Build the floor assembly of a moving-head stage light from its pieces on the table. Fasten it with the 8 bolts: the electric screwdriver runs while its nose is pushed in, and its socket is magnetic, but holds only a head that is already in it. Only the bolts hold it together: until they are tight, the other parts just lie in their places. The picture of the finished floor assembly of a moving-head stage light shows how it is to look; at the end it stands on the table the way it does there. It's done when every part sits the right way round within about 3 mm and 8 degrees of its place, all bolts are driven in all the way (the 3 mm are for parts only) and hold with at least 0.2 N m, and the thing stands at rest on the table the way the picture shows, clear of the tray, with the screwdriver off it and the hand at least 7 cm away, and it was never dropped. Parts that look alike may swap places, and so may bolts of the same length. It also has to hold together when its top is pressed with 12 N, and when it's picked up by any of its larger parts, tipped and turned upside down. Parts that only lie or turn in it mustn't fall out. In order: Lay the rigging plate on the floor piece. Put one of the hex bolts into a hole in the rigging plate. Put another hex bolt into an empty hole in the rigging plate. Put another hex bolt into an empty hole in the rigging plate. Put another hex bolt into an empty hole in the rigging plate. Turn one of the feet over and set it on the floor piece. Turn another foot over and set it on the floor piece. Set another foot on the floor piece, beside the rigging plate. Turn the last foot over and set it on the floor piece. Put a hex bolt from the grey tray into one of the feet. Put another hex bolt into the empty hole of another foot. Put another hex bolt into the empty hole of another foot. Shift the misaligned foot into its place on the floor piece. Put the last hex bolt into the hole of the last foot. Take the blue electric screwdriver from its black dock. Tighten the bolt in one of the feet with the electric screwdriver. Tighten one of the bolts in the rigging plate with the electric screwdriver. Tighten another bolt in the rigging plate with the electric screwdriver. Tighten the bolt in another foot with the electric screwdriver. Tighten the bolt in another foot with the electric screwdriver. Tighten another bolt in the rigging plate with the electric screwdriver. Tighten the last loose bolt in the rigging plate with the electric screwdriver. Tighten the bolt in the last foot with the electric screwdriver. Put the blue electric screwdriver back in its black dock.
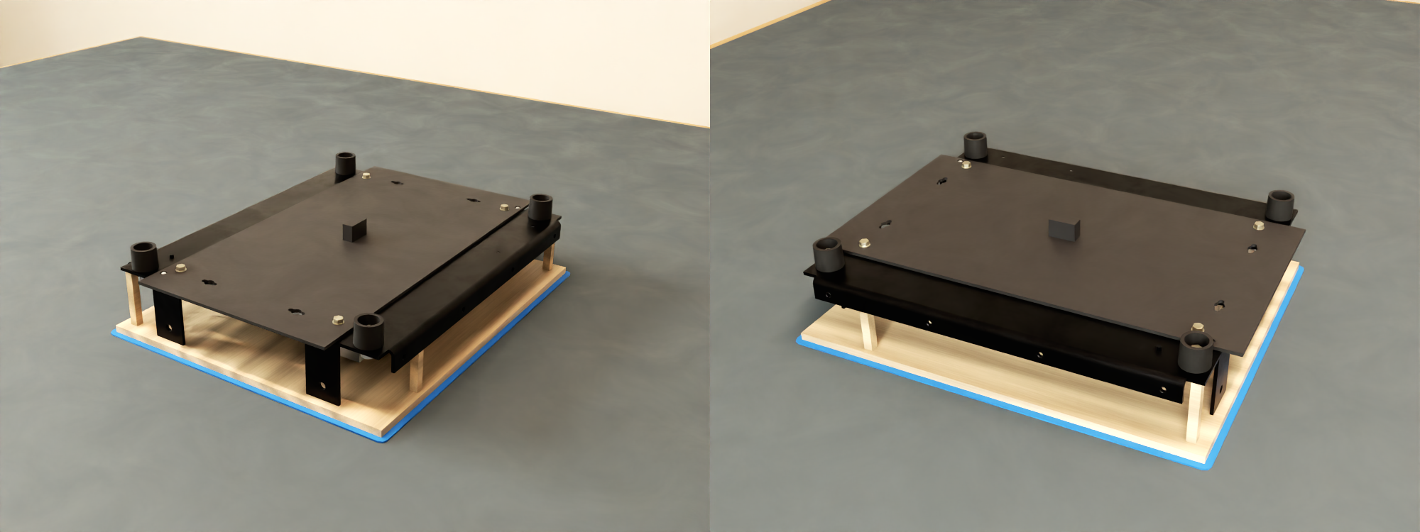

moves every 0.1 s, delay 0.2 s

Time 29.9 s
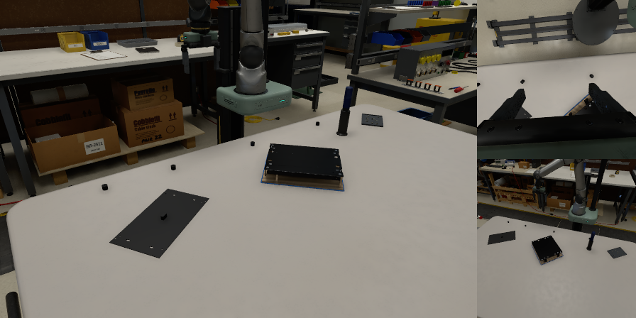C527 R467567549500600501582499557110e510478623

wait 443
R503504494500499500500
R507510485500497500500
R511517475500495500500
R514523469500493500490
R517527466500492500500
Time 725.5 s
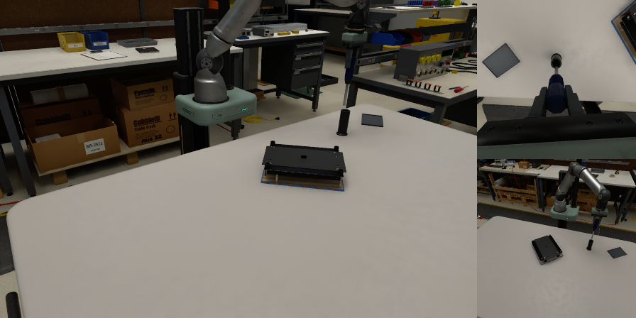C527 R613573587500600500426500433029e526495601

R501527499
R500528499e508506502
R500528499
R500529500
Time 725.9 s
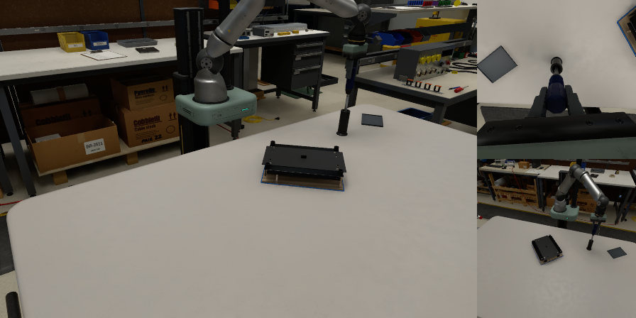C527 R613584586500600500426500433029e529498601

R500528499
R500523500
R501515501
R500510501
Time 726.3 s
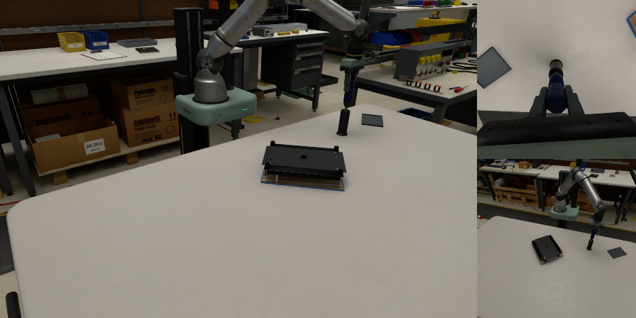C527 R613596586500600500426500433029e532500600

R500509501
R500506500
R500503500
hold
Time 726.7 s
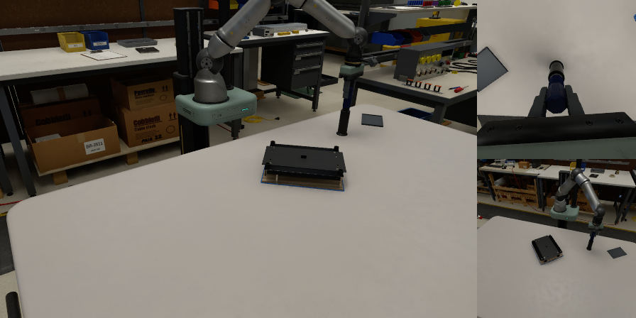C527 R614602586500600500426500433029e534502600

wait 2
R500504500499500500517
hold
R500503500500500500500
hold
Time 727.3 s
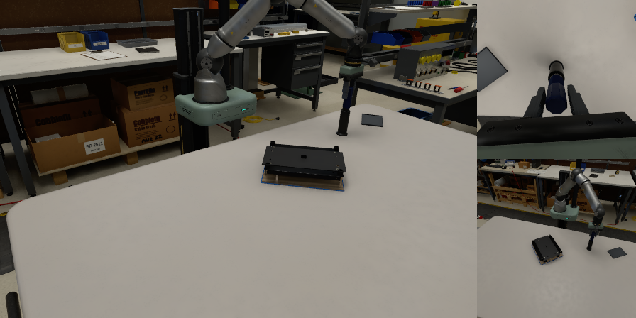C527 R614602586500600499426499433046e534502600

hold
hold
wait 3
R500494500
R500484500
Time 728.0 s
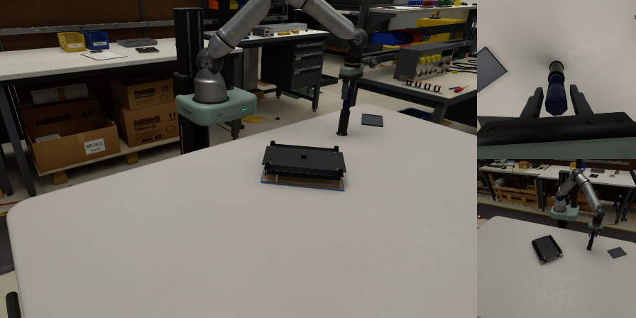C527 R614603586500600500426499433046e534502600

R500474500
R499467501
R500468501
R500475500
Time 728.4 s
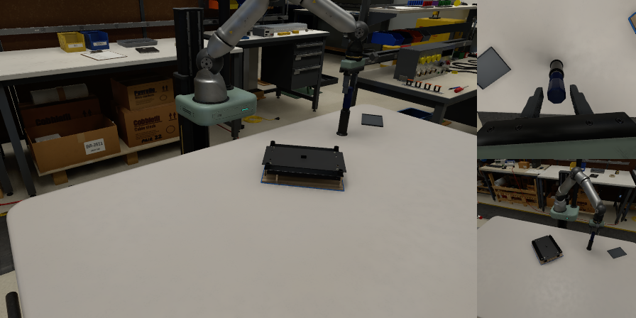C527 R614594586500600500426500433046e532500600

R501485499
R500494500
hold
R500500500
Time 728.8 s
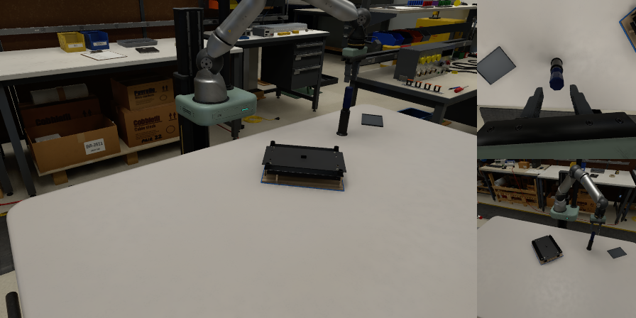C527 R614584586500600499426500433046e529498601

R500500500
hold
hold
hold
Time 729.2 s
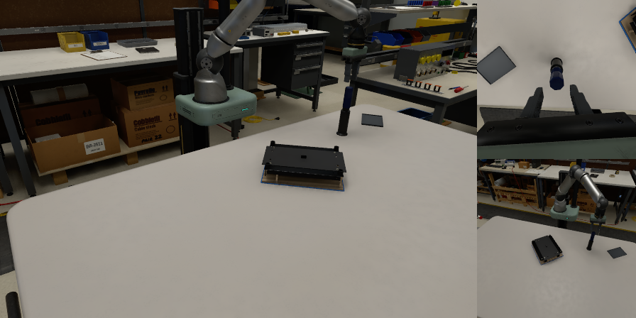C527 R614585586500600500426500433046e529498601

hold
hold
hold
hold
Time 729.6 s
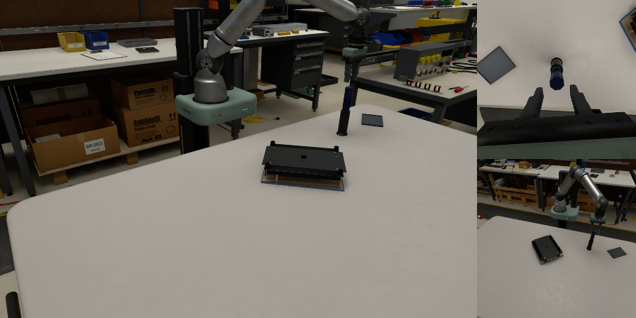C527 R614585586500600500426499433046e529498601

done
